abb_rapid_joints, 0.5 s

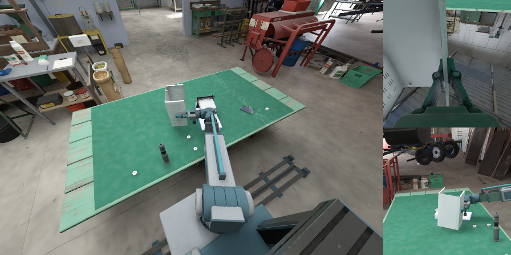R joints 30 77 88 45 86 -93 70, 652 -88 167, 45 89 -5, -89 44 -13, 0. Torso joints 580. Base. Head -28 50. Camera 24 133 806, 57 -31 -76, -47 -88 0
MoveAbsJ [30.2,77.2,88.1,45.3,86.3,-92.9,69.6], vmax, fine, tool0;
g_MoveTo 0.1;
Set_torso [580.0];
Set_base [0.0,0.0,0.0];
Set_head [-28.2,49.5];

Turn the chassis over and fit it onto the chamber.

MoveAbsJ [31.4,74.9,86.9,44.2,90.1,-91.8,69.6], vmax, fine, tool0;
g_MoveTo 0.0;
